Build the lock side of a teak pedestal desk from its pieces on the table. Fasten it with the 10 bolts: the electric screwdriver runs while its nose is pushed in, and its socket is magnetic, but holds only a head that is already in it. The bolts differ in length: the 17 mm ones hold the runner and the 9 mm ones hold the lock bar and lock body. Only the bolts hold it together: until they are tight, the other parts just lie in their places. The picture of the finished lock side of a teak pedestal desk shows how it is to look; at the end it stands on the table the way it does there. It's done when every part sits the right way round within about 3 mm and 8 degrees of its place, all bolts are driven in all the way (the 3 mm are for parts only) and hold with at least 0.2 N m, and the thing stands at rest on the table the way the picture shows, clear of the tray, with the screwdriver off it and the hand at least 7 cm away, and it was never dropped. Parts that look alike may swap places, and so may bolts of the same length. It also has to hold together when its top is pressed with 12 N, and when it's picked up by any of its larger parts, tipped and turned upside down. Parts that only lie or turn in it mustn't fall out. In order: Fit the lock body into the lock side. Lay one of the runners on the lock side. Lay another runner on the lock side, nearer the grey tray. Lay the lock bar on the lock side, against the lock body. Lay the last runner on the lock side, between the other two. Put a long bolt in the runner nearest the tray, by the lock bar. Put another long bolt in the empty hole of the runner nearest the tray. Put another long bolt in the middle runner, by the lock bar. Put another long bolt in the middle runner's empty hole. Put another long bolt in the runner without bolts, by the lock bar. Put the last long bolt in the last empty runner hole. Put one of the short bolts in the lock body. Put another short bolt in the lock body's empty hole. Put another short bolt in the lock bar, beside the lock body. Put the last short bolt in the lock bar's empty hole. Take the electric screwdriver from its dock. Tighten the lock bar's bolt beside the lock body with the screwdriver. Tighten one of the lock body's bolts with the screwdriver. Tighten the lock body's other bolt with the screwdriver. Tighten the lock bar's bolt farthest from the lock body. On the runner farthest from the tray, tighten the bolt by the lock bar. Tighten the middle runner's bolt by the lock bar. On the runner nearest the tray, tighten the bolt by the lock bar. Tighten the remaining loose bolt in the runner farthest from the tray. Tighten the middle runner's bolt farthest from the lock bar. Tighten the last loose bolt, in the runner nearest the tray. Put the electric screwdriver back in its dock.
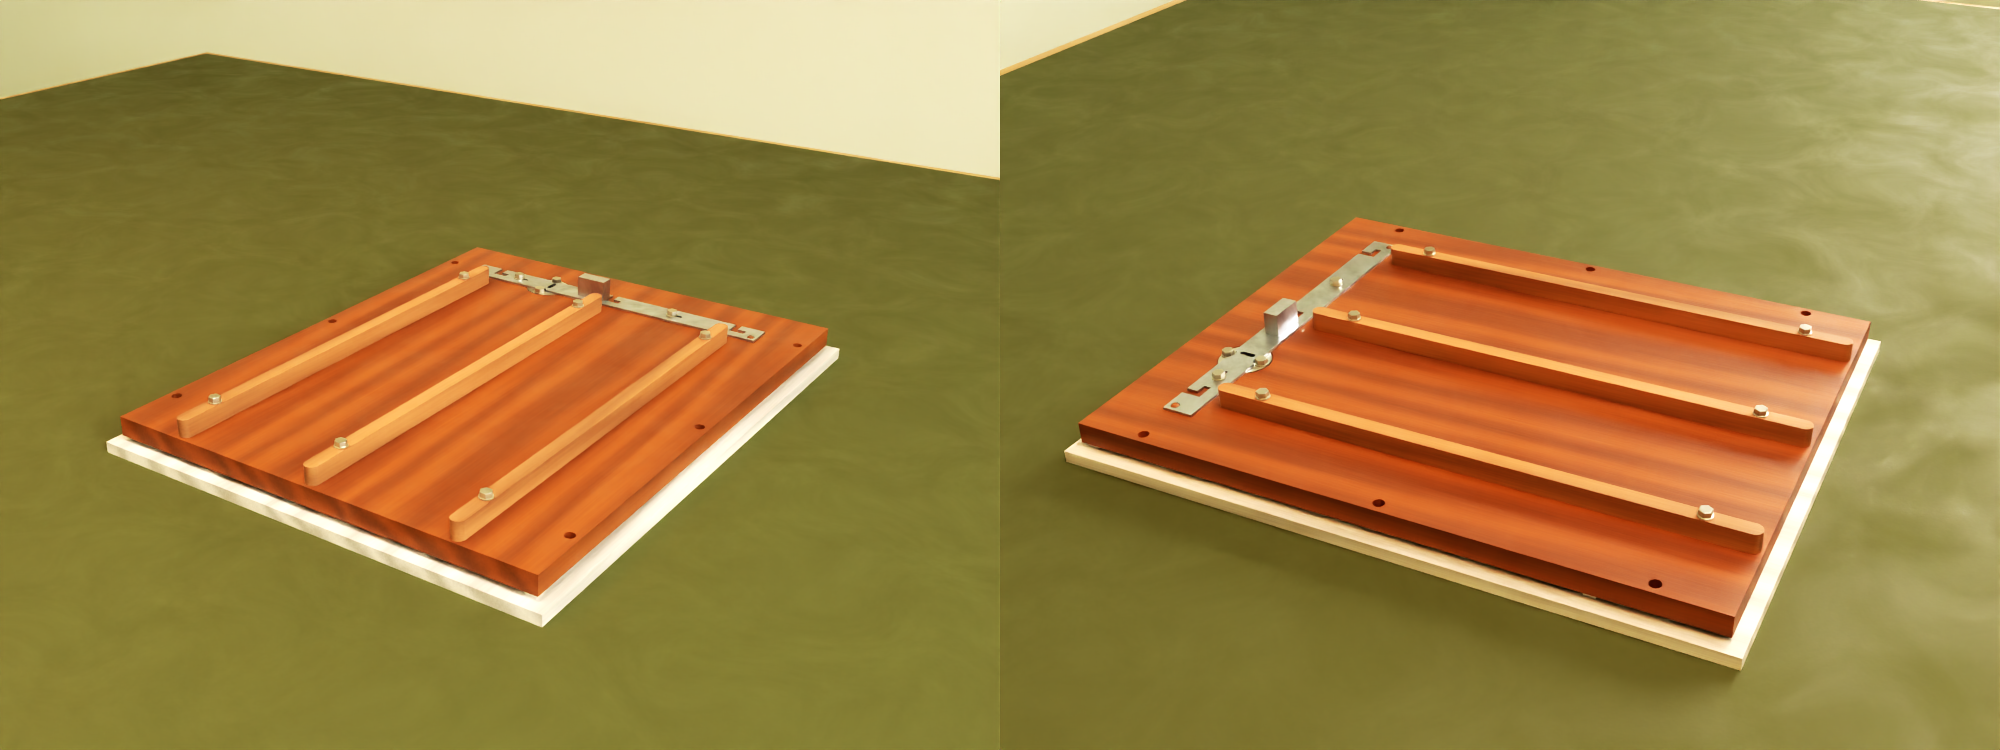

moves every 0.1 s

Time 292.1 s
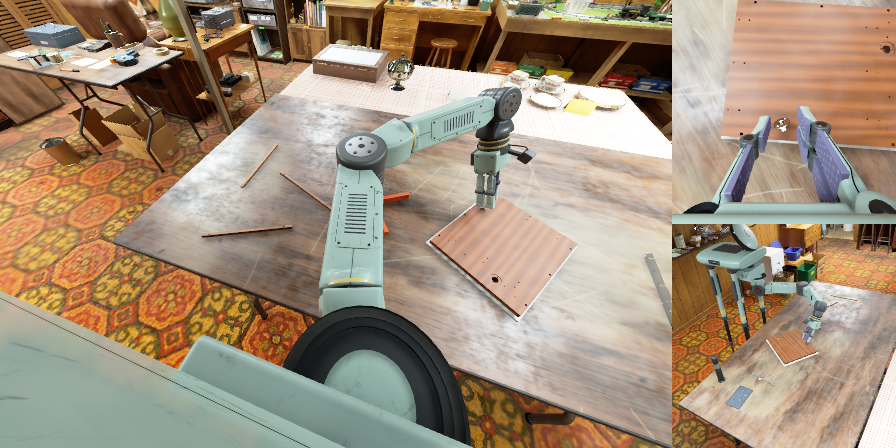C553 R609615364530590467425500434034e512569340 E519553

R505499494525500522500
R505499494524500522500
R505500493524500521500
R506501492525500522500
R506501493525500522500
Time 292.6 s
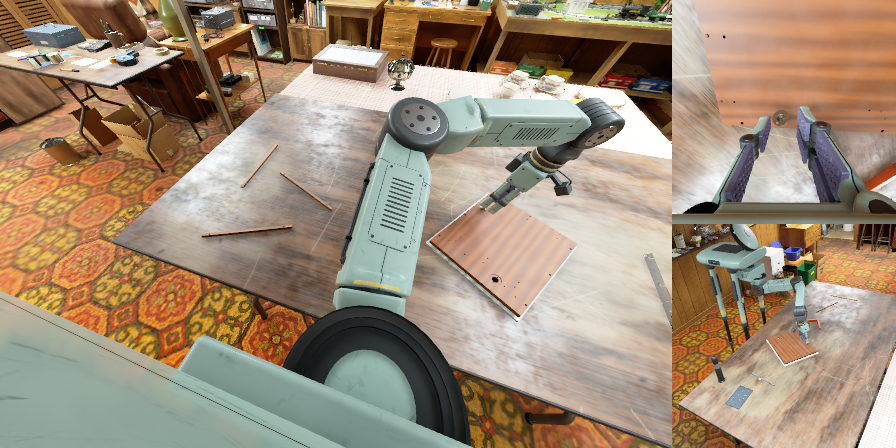C553 R612615360486598515425500434034e529551335 E519553

R507501494525500521500
R506502493524500521500
R505503493521500519500
R504502495517500514500
R503502497511500509500
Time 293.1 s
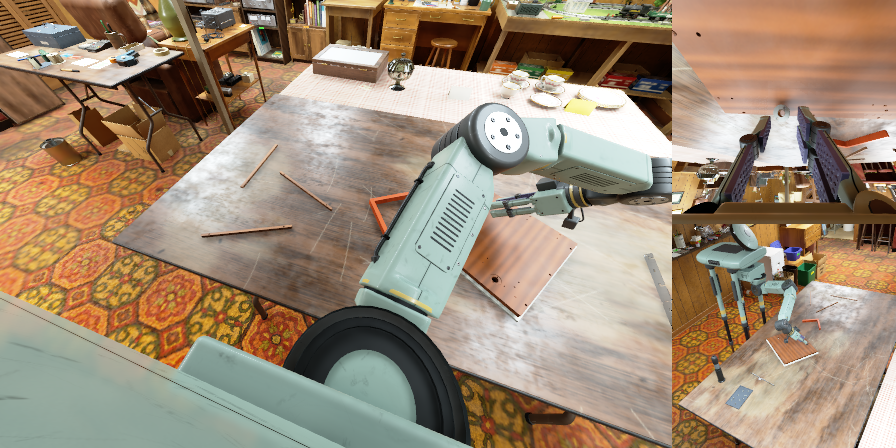C553 R615616357459578547425500434034e551548324 E519553

R501501499505500505500
hold
hold
hold
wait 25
R499501501500497500500
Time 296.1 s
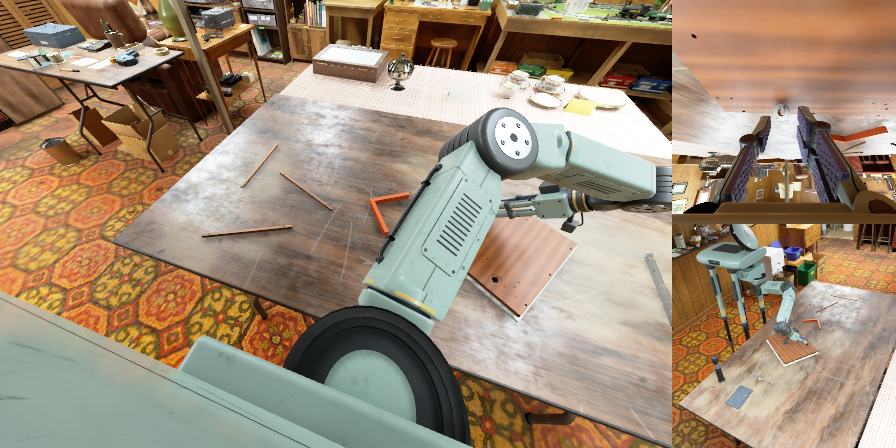C553 R615616357456574550425500434034e554549323 E519553

R498502503500494500500
R497505505500490500500
R497507507500487500500
R496507508500486500500
R495507508500486500500
